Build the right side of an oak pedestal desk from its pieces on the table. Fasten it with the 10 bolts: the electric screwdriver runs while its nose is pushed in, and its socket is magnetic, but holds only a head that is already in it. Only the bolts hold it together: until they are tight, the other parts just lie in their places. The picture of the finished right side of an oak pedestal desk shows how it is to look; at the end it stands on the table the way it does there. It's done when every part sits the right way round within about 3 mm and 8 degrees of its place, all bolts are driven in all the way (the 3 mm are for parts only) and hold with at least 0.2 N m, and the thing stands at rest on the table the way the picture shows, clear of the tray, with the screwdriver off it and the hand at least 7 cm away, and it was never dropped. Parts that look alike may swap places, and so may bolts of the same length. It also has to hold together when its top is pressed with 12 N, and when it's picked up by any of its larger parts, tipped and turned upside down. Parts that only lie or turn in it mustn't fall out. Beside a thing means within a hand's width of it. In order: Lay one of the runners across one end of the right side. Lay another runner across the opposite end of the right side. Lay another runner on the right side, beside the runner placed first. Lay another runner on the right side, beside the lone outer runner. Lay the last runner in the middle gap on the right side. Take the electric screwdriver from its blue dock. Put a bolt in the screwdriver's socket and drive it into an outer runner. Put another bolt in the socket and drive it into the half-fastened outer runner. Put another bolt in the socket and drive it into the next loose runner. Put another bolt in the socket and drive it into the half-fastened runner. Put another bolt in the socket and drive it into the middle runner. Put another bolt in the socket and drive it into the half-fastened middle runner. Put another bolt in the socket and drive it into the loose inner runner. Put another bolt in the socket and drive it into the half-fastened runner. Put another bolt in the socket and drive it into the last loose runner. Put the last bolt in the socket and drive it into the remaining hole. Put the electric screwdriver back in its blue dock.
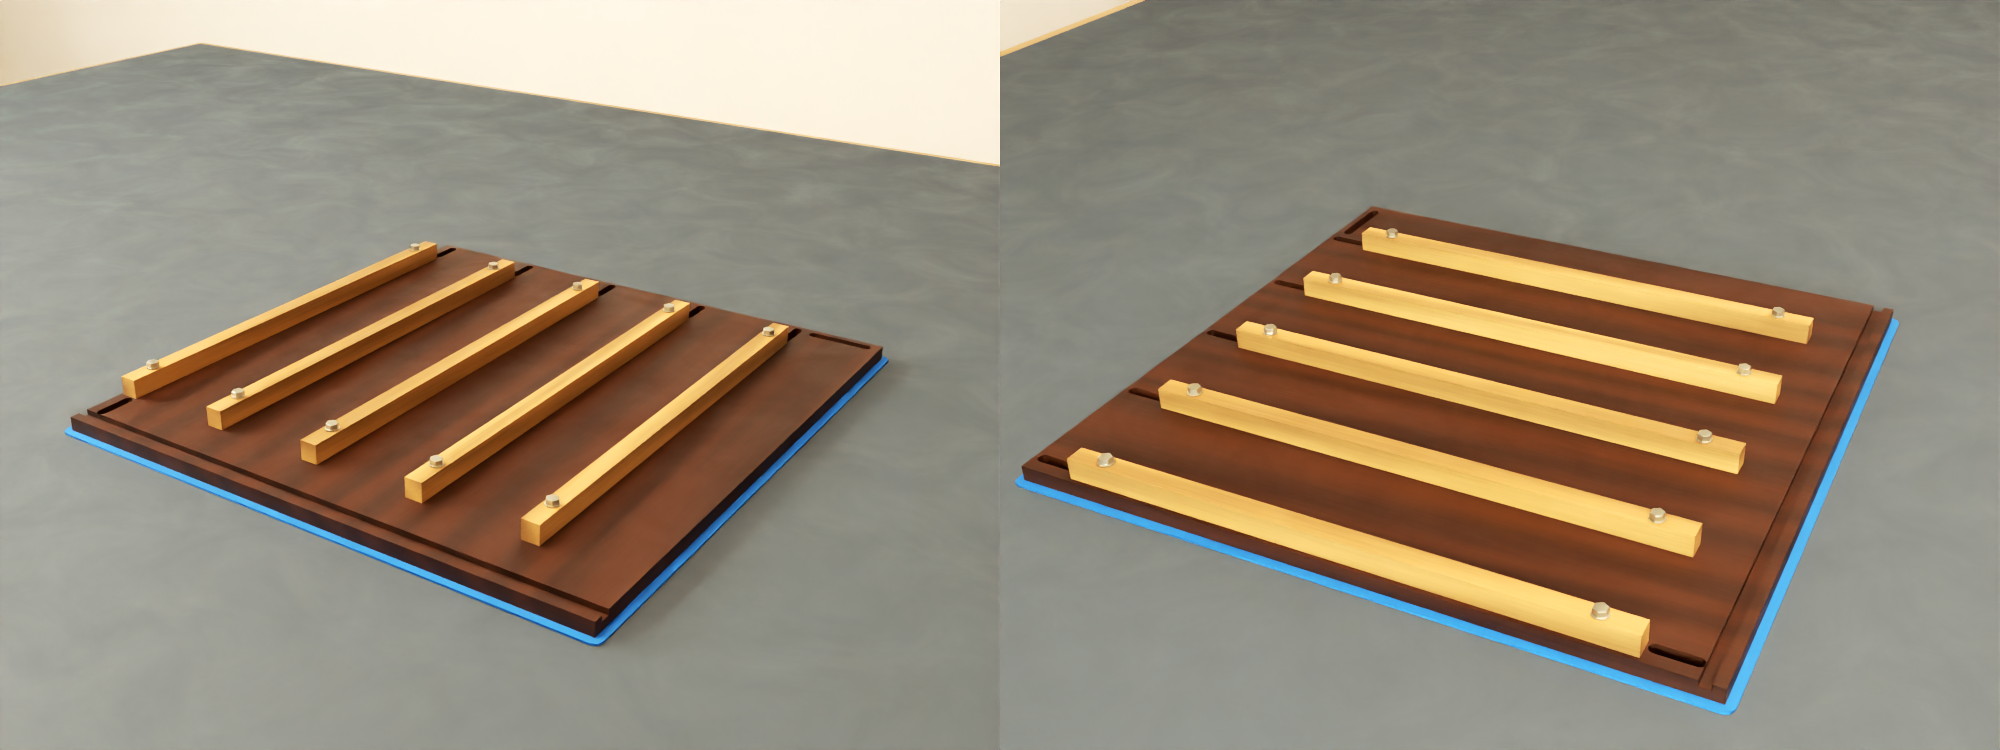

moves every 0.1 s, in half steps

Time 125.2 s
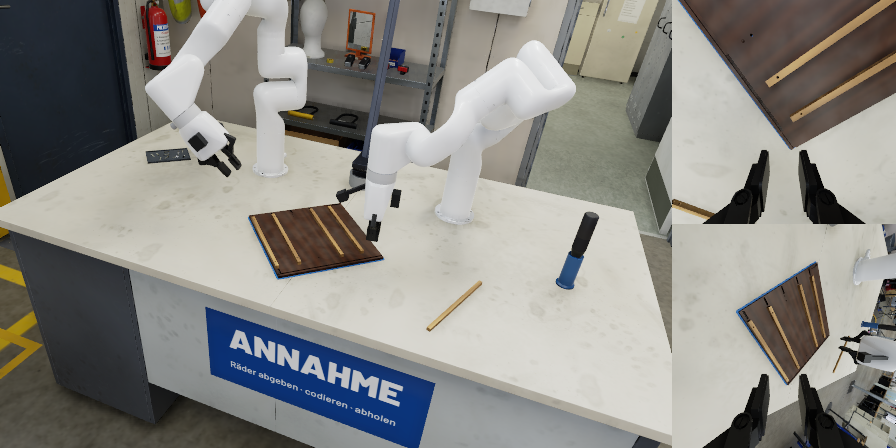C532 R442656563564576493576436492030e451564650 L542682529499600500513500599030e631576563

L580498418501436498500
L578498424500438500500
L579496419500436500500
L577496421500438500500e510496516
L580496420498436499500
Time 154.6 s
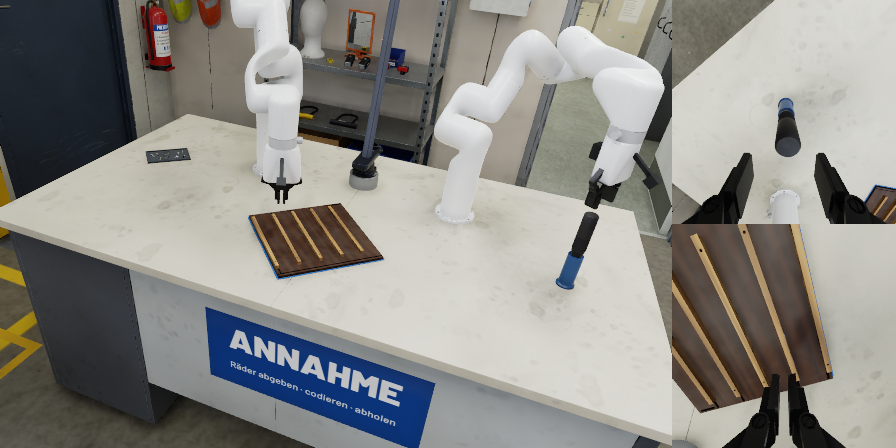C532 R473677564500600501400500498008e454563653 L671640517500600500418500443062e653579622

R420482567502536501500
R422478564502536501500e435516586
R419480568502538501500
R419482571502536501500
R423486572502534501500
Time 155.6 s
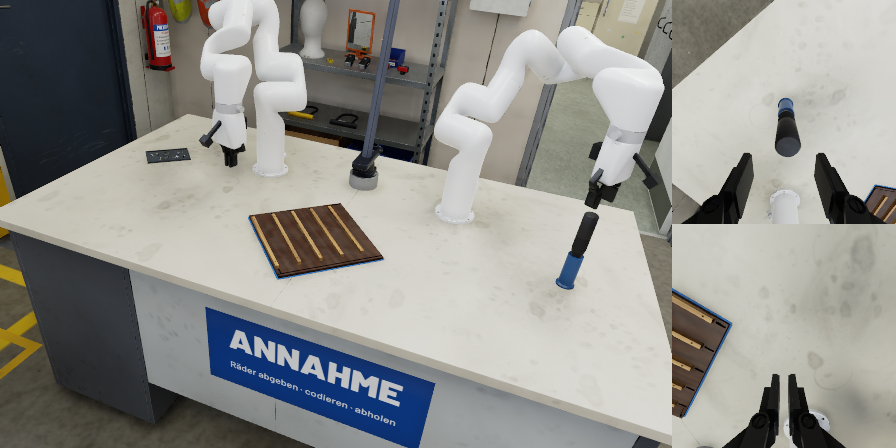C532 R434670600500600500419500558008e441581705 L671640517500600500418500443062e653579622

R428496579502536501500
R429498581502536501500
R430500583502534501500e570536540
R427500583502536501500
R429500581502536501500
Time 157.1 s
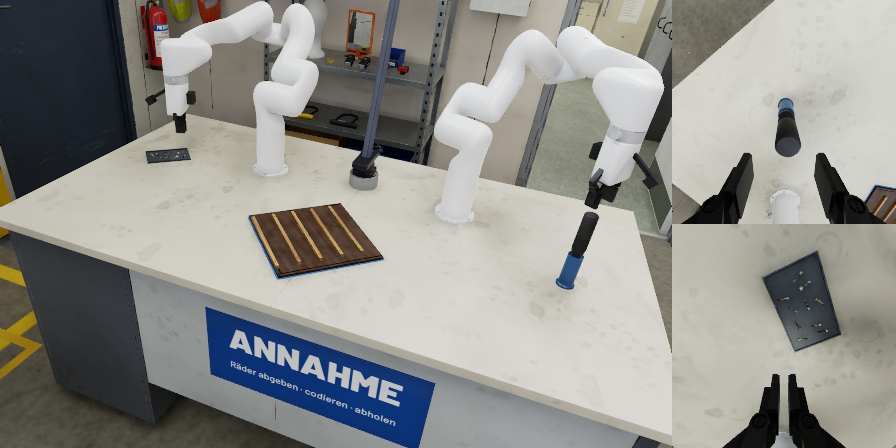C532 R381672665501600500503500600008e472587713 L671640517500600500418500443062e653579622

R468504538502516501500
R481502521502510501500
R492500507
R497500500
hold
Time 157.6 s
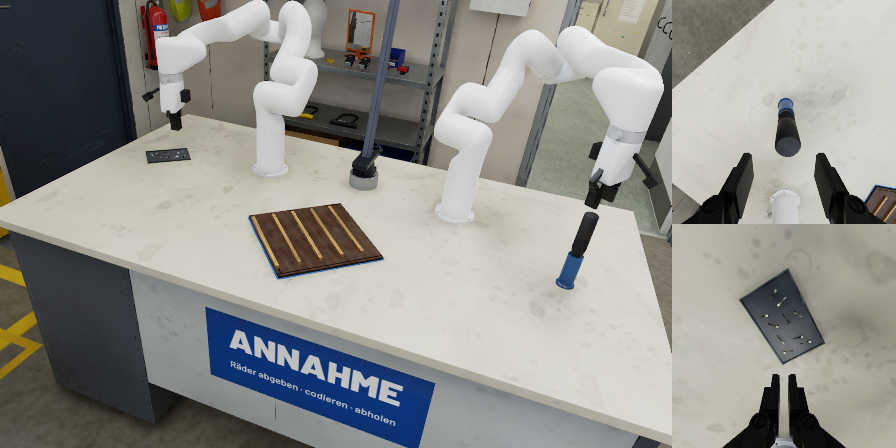C532 R374673673501600501515499599008e469586712 L671640517500600500418500443062e653579622

hold
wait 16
L500504500
L497520498
L494538498
L493548499
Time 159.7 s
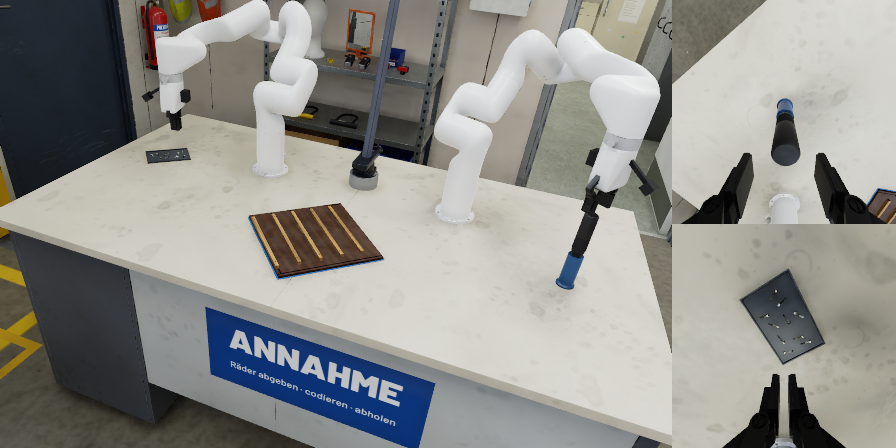C532 R374673673500600501515499599008e469586712 L671644516500600500418500443062e653579621

L496550502
L498546503e509508505
L500542503
L500534500
L500526500
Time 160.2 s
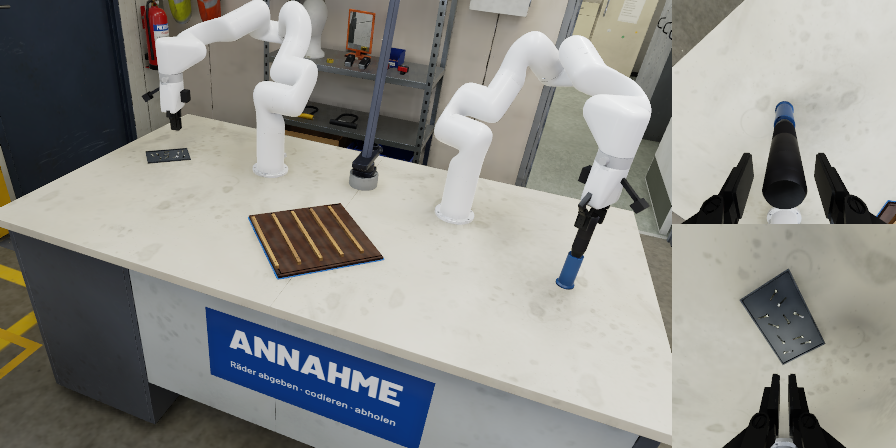C532 R374673673500600501515499599008e469586712 L670657516500600500418500443062e654580621

hold
hold
hold
L500500500500500500460
L500500500500500500460
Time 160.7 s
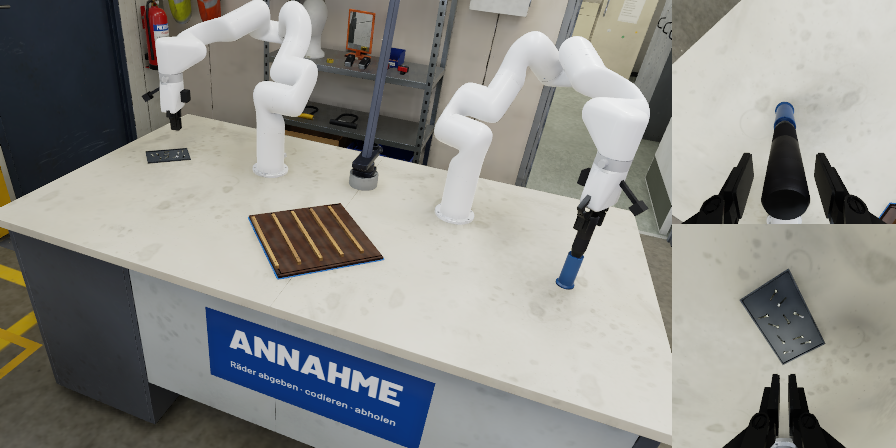C532 R374673673500600501515499599008e469586712 L670658517500600500418500443059e654580621

L500500500500500500460
L500500500500500500460
L500500500500500500460
L500500500500500500463
hold
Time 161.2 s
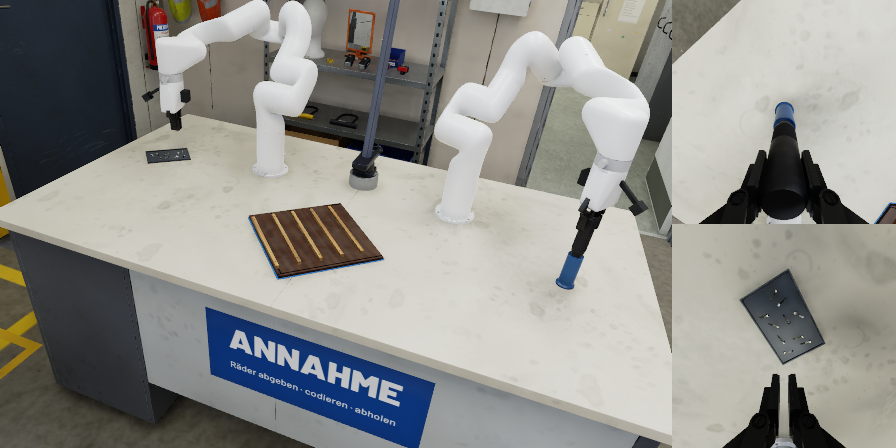C532 R374673673500600501515499599008e469586712 L670658516500600500418500443035e654580621

hold
hold
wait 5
L500496500
L500480500
L498458499
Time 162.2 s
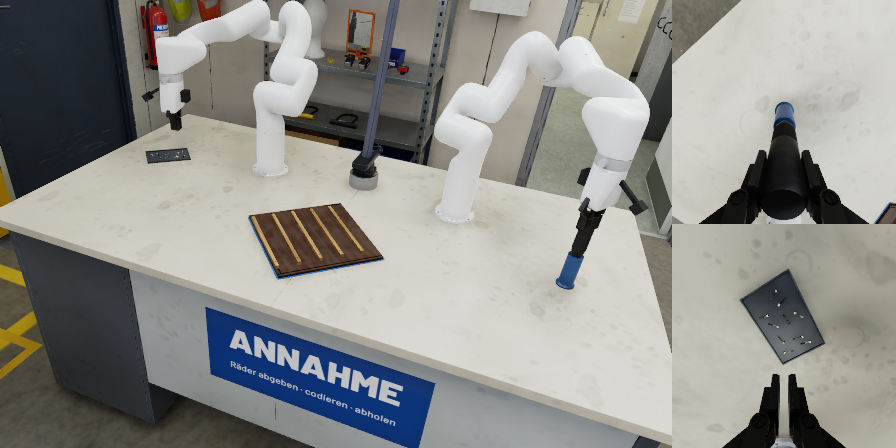C532 R374673673500600501515499599008e469586712 L670657517500600499418500443035e654580621

L500434497
L501424496e496496499
L501420496
L500420497
L498420496
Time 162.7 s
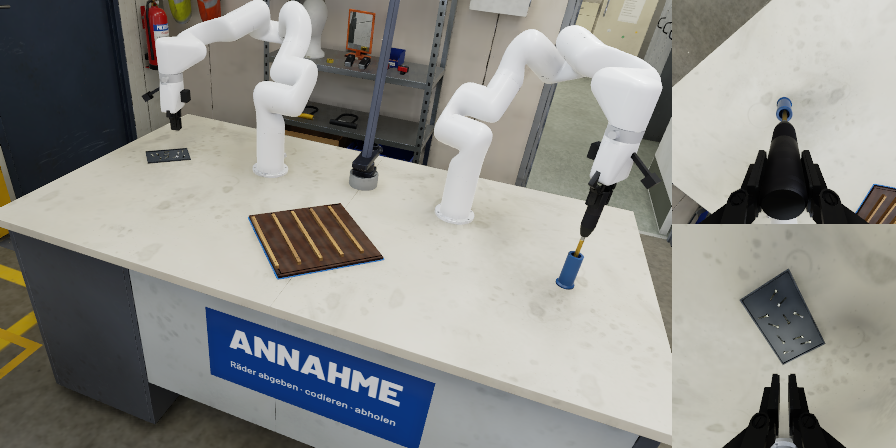C532 R374673673500600501515499599008e469586712 L670640516500600500418500443035e652578621

L491424498e493492492
L472434503500504500500
L447454509500508500500
L419476516500512500500
L402492522500514500500e501510524
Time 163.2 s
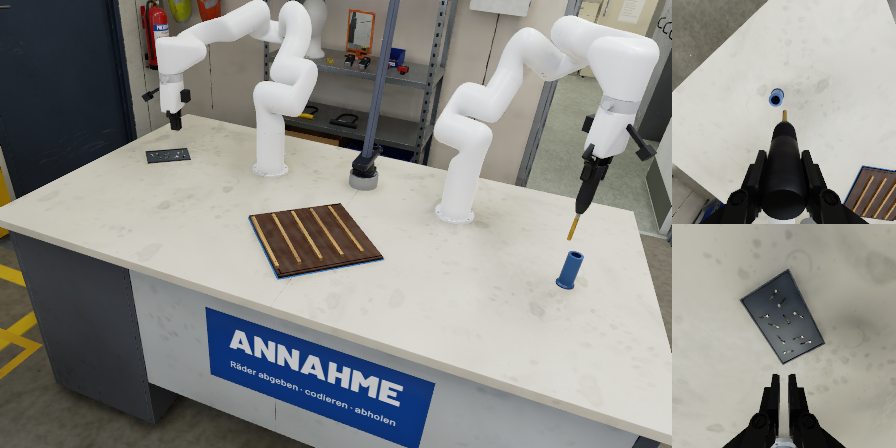C532 R374673673500600501515499599008e469586712 L659624518500600499415500447035e650577623

L395500524500514500500
L396500525500514500500e506512518
L400500524502514501500
L399500522502514501500
L400504521500514500500e506504499
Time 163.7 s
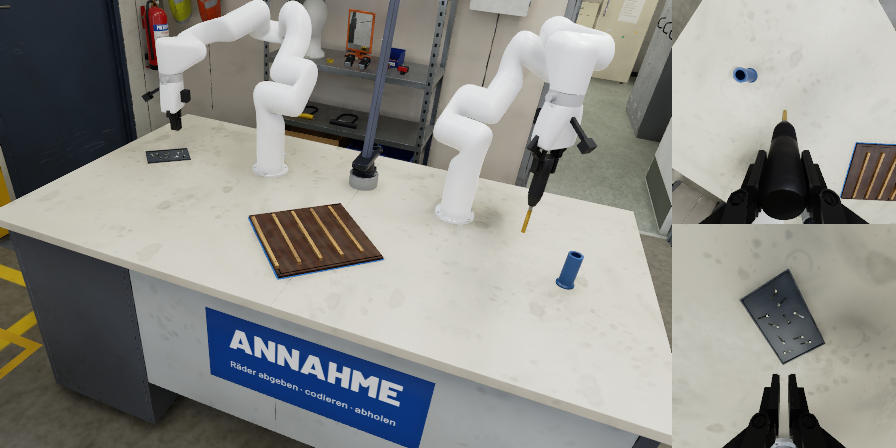C532 R374673673500600501515499599008e469586712 L632625524501600500409500458035e651580627

L397506521500514500500
L396506525502514501500
L393504526500514500500e503496487
L395504527499514502500
L397504524499514502500
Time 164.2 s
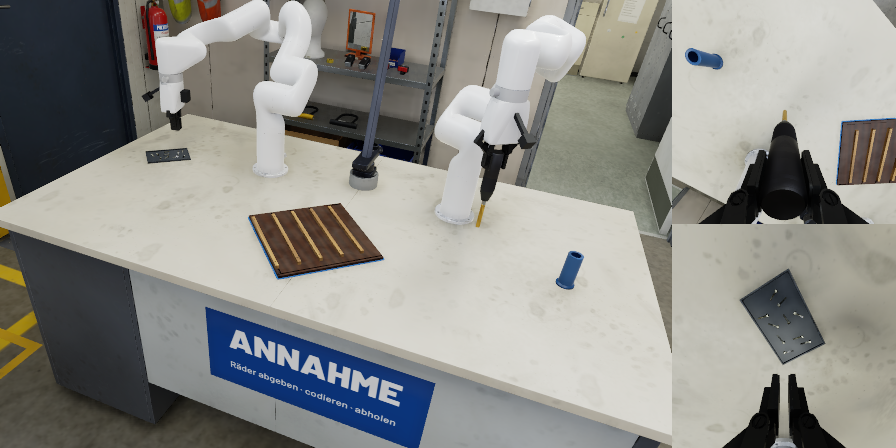C532 R374673673500600501515499599008e469586712 L607626530501600499405501469035e652579625

L399504522502514501500e492484471
L396504523502516501500
L397502524500514500500
L397500524500514500500
L400500524499514502500e474476462
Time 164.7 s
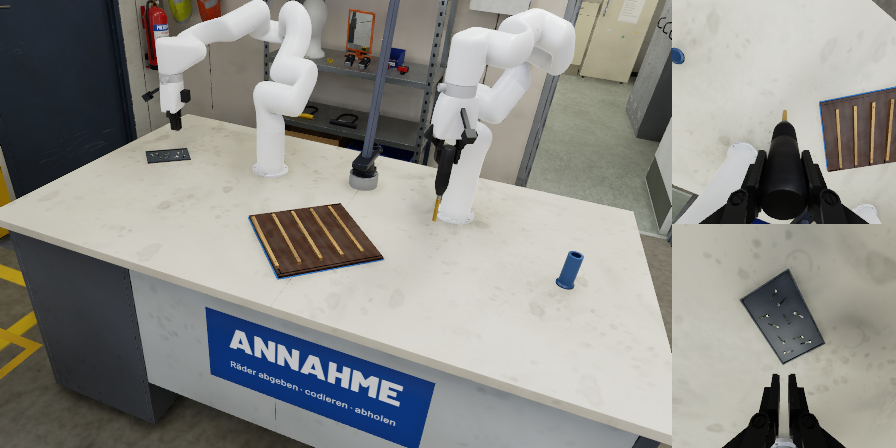C532 R374673673500600501515499599008e469586712 L576628538501600500401501483035e647573617

L397500521499514502500
L397500521500514500500
L396500520502514501500
L394500521499514502500
L396502520499514502500
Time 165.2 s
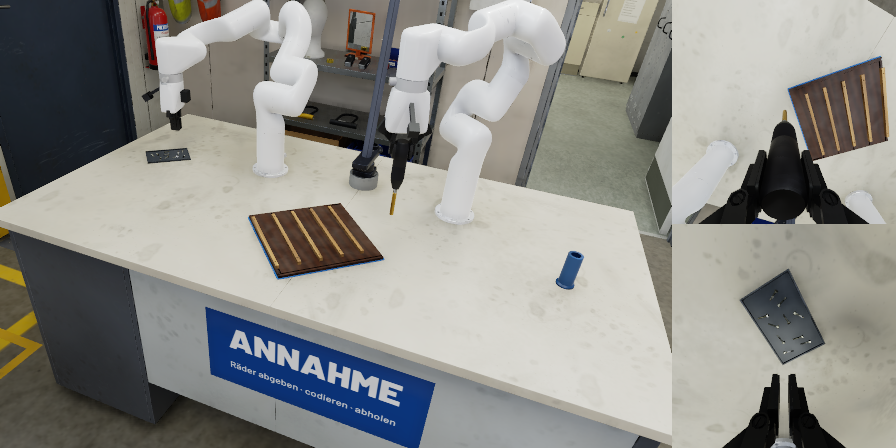C532 R374673673500600501515499599008e469586712 L549629544501600500400501496035e634567607

L396502520499516502500
L400504518500514500500
L396504523500514500500
L399504522500514500500
L400504521499514502500
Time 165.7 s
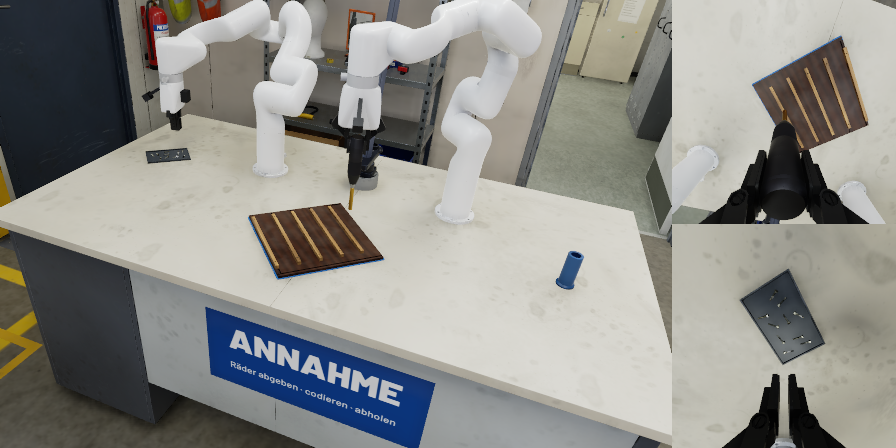C532 R374673673500600501515499599008e469586712 L524630549501600500400501509035e615563599

L397504521499514502500
L396504523500514500500
L396502523500514500500
L399502522500514503500
L399504522500514503500
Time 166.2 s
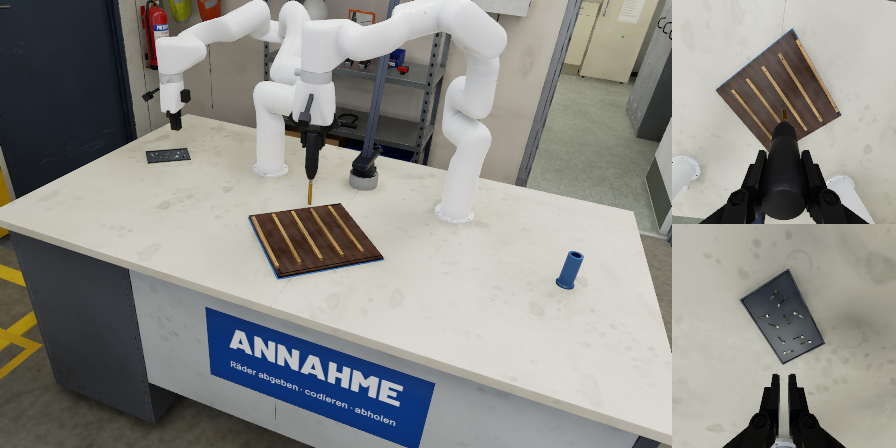C532 R374673673500600501515499599008e469586712 L493632556500600500403500523035e592566594

L402504522499514502500
L401502519500514500500e412540492
L417502519500512500500
L428498514499510502500
L447498512499506502500
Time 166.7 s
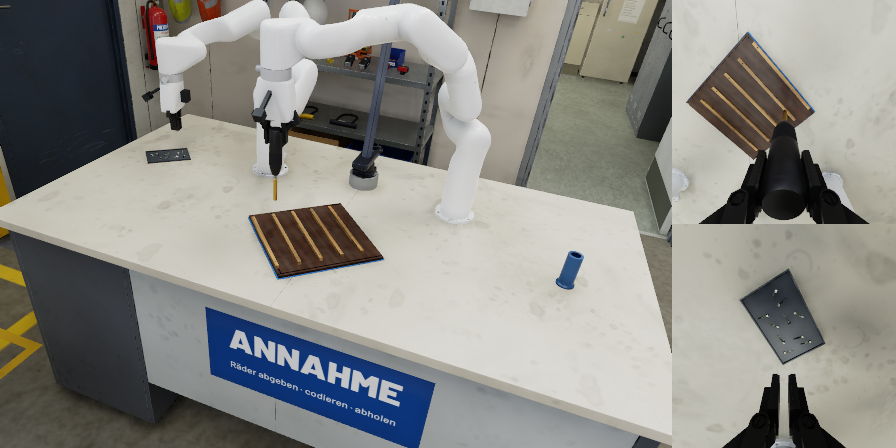C532 R374673673500600501515499599008e469586712 L470633561500600500406501534035e571576591

L464496510499504502500
L482496504
hold
hold
hold
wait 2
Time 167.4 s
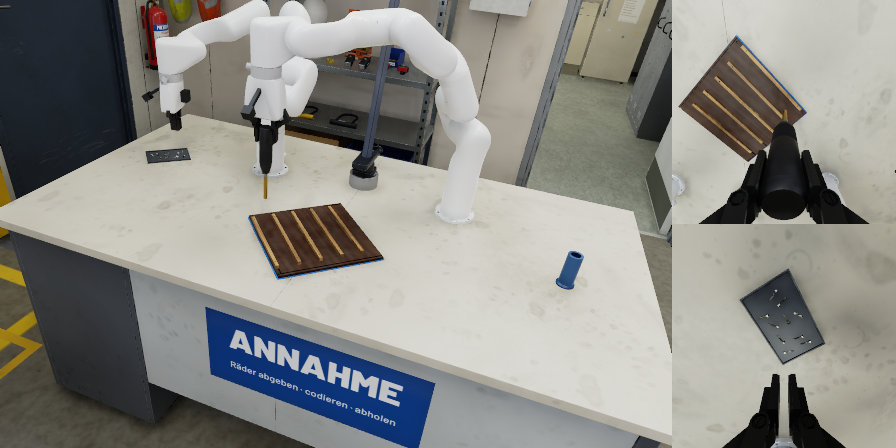C532 R374673673500600501515499599008e469586712 L465633562500600499407500536035e567579590

L500498500
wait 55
R500500500500498500500
R496504502500488500500
R490508503502474501500
R484512500505456504500
R480516502508442503500e478512516
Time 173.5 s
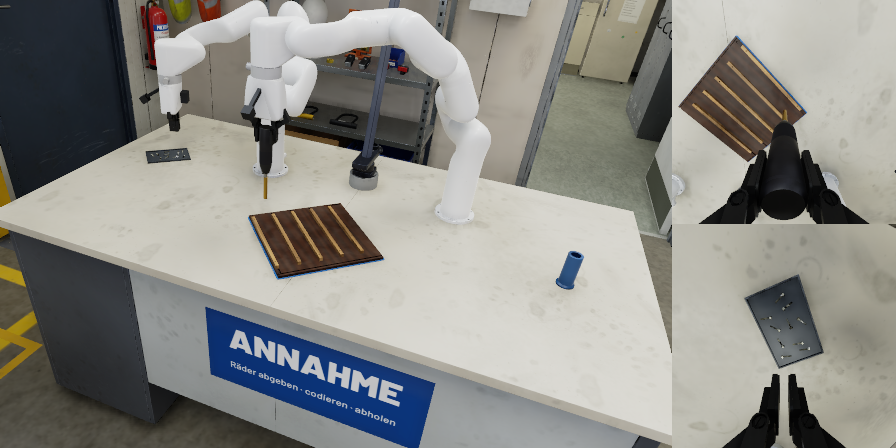C532 R372675673499600502496498600008e467587713 L465633562500600499407500536035e567579590

R479518504509436502500
R478518506509432502500
R478518503509432502500e476514514
R478520506512430501500
R479518504513432500500
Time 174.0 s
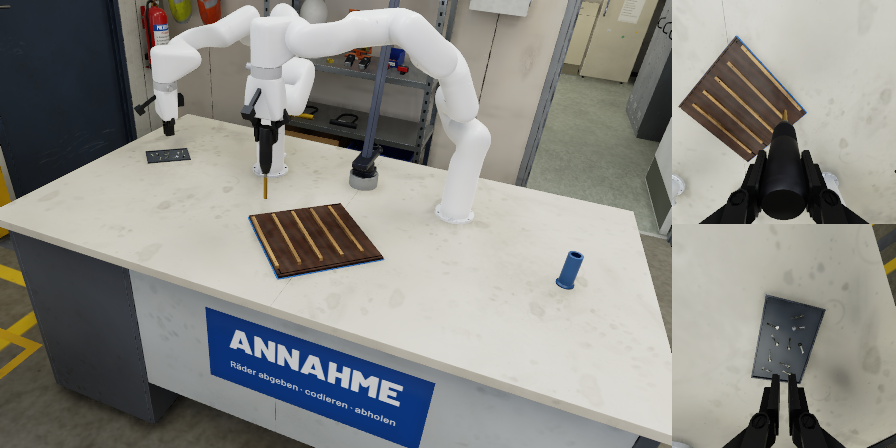C532 R366680674495599509438490578008e460590717 L465633562500600499407500536035e567579590

R479518504513432500500e476514511
R479518507512432497500
R481520505512430497500
R478518503514432498500
R478520506517432495500e474512507
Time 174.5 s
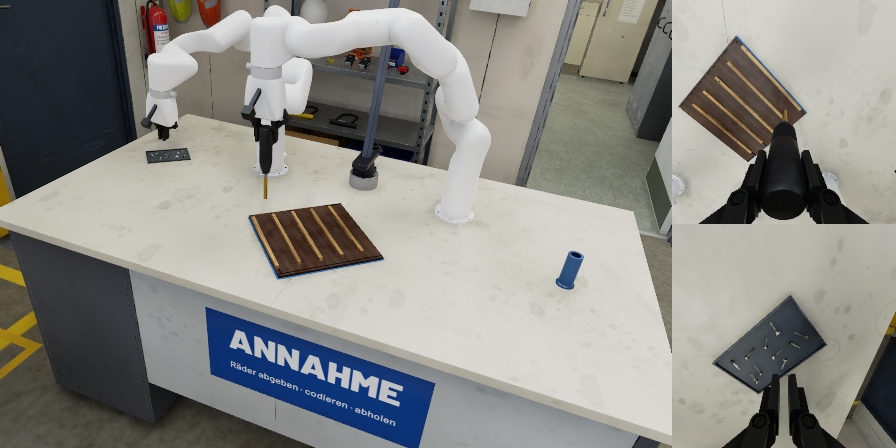C532 R361685675490598515404486524008e454593719 L465633562500600499407500536035e567579590

R476518504515432494500
R478520506516432492500
R478518503516432492500
R478520506516436492500
R481524508515446494500e478510503
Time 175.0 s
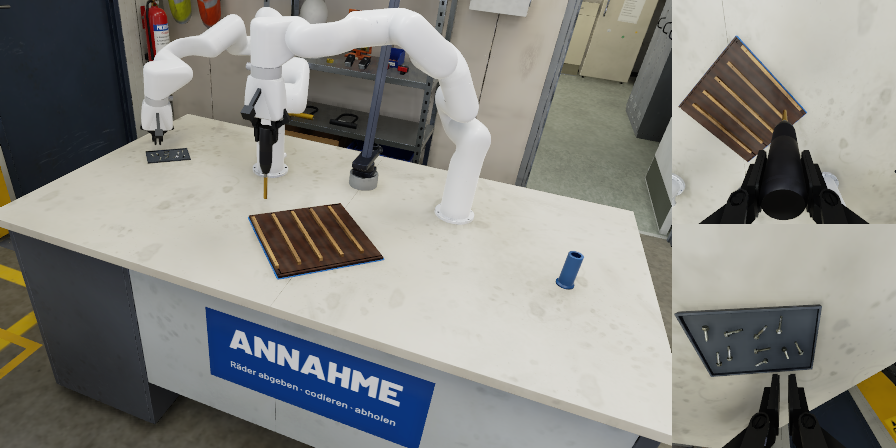C532 R355689676486597521406493467008e446595720 L465633562500600499407500536035e567579590

R488528503512456494500
R493528502508474496500
R496526502
R499516502502498501500
hold
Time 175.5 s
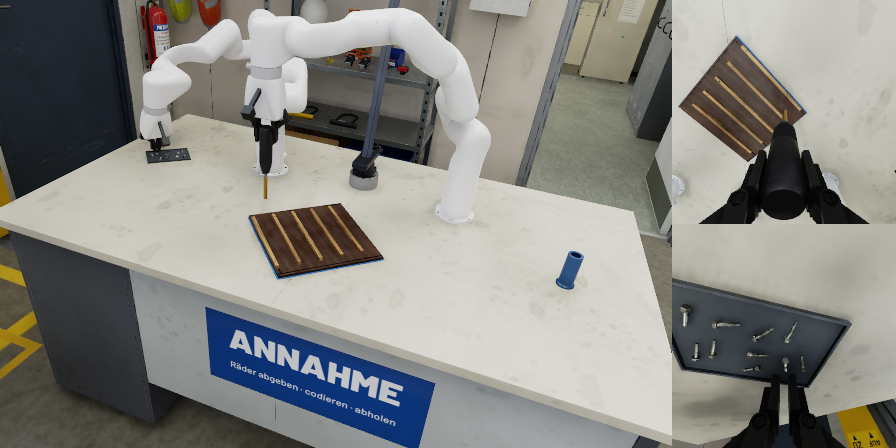C532 R353697677483595525418501443008e442597720 L465633562500600499407500536035e567579590

hold
hold
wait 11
R500502500
R501504498
R500506497
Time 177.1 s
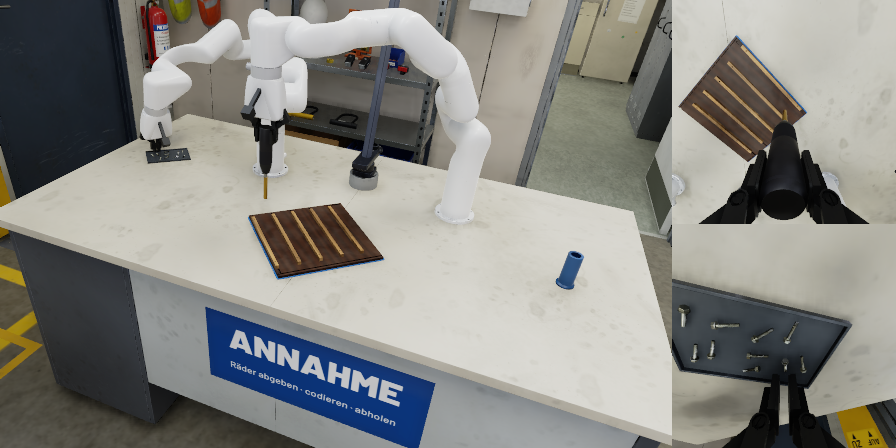C532 R353697677483595525418500442008e442597720 L465633562500600499407500536035e567579590

R500504497
R500504497
R500504497
R500506497
hold
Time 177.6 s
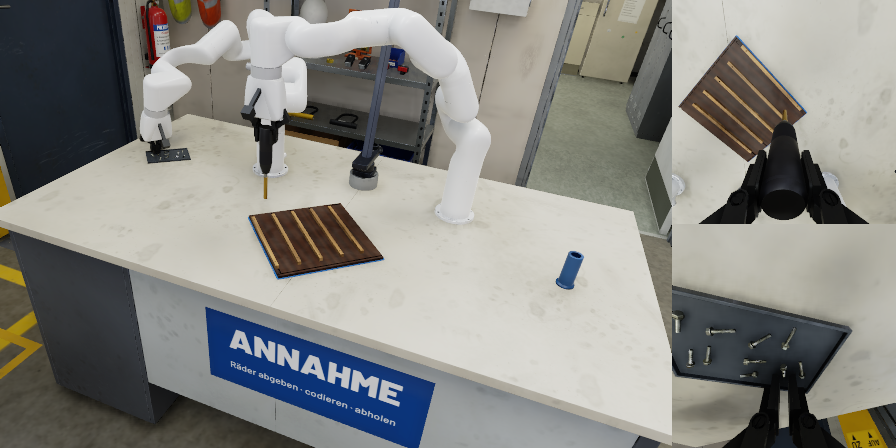C532 R353698676483595525418500442008e441598720 L465633562500600499407500536035e567579590

R500504500
hold
R500504500
R500504500
R502504501
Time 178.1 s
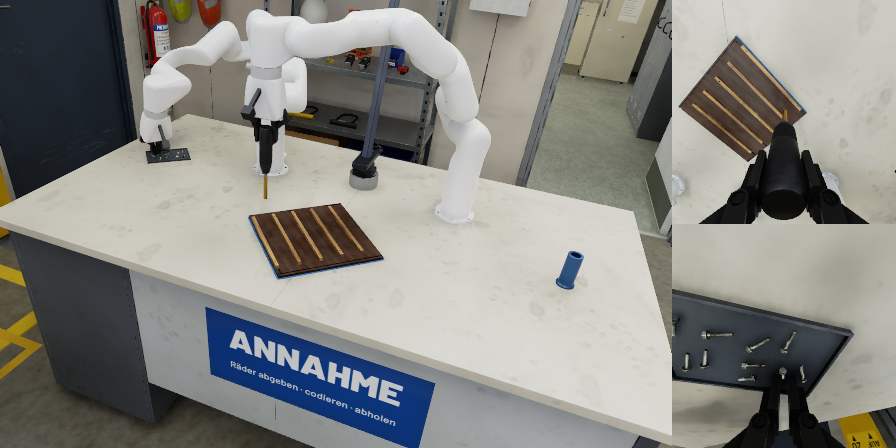C532 R353699676483595525418500442008e440598720 L465633562500600499407500536035e567579590

R500500500
hold
R500500500
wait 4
R502500501500500500495
hold
R500500500500500500492
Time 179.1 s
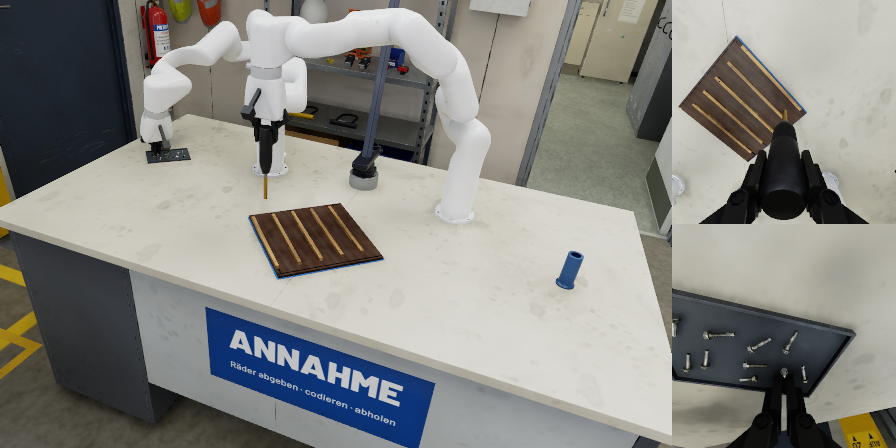C532 R353699677483595525418500442005e441598720 L465633562500600499407500536035e567579590

hold
hold
hold
hold
hold
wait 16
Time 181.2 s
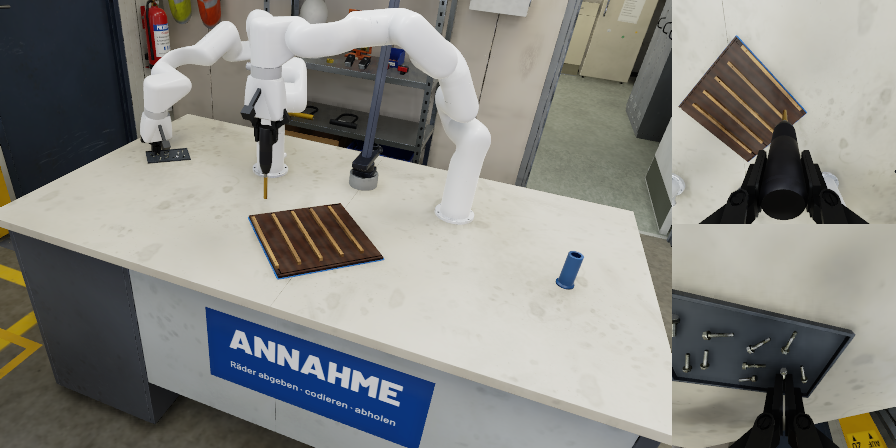C532 R353699676483595525418500442002e441598720 L465633562500600499407500536035e567579590

R500494500
R500480500 L498498499498500499500
R500460497498500499500 L497498500
R503446490498498496500
R507436478498498493500
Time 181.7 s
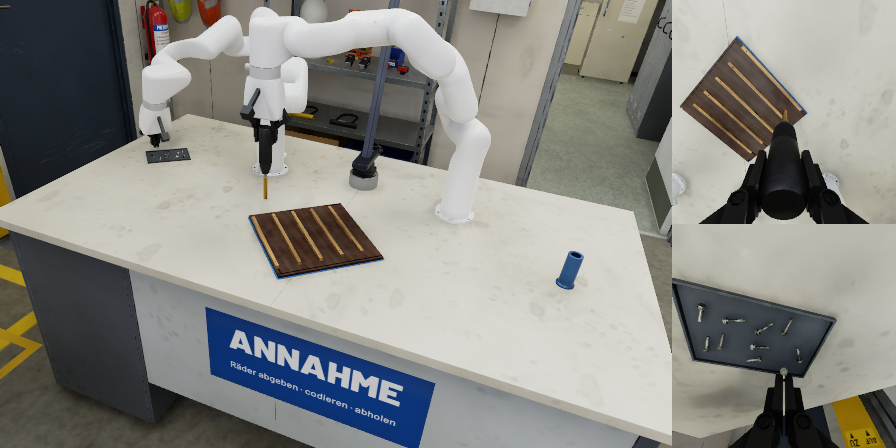C532 R353692676483596524419500442002e444595719 L465633562501600499407501536035e566579590

R516430460495496486500e505486491
R524426443492494481500
R528426435490494477500
R529422431490492477500
R531422431489492476500e473492486
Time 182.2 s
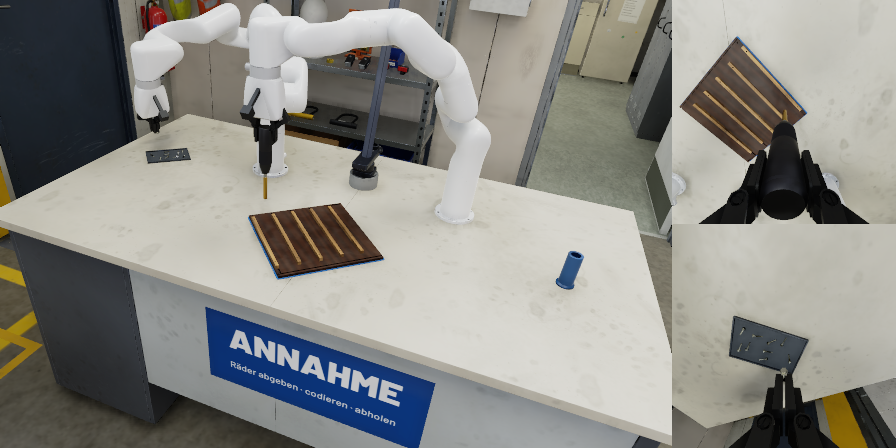C532 R360670660499599516423509437002e443591716 L464633562500600498407501536035e566579590

R531420431489492476500
R533418429489492476500
R535418426489492476500
R534422427489492476500e460488474
R536426429489492476500
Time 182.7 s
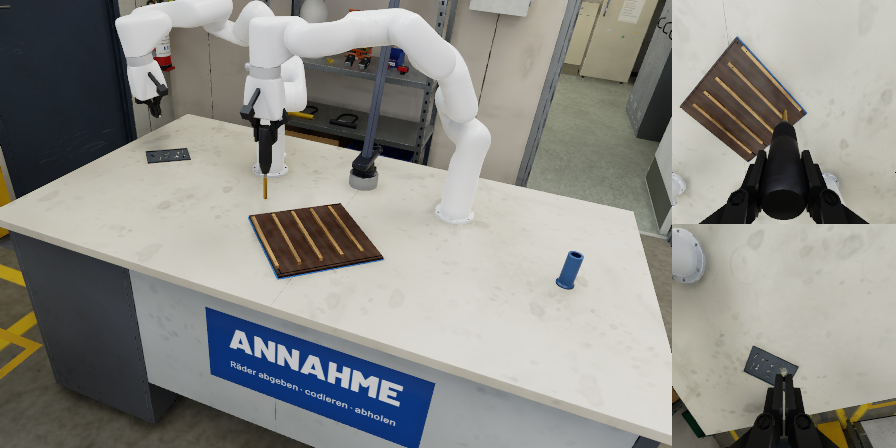C532 R369650641518598506431517430002e436588711 L464633562500600498407501536035e567579590

R544428425485492473500
R549432421484490475500
R550442423484490475500
R557450418483490474500
R561464418481492472500e461508482
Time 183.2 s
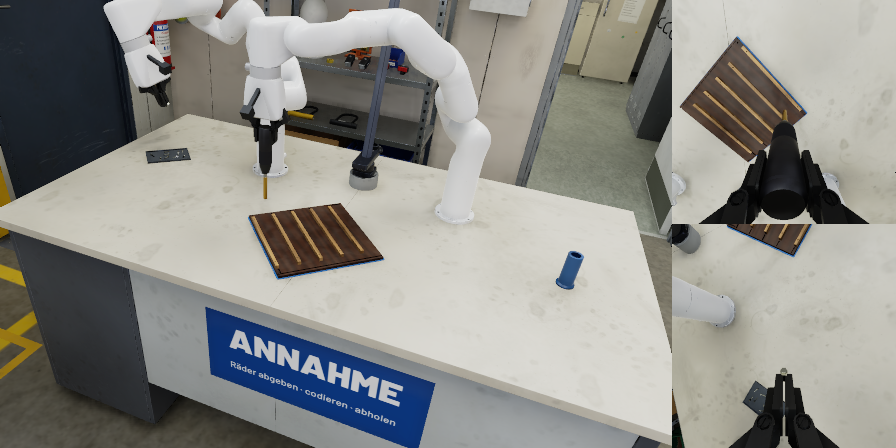C532 R381635622537593496440520422002e427586704 L465633562500600498407501536035e567579590

R567476418479492471500
R573490420479492471500
R577506421480492474500
R574524428480492477500
R575538434480494477500
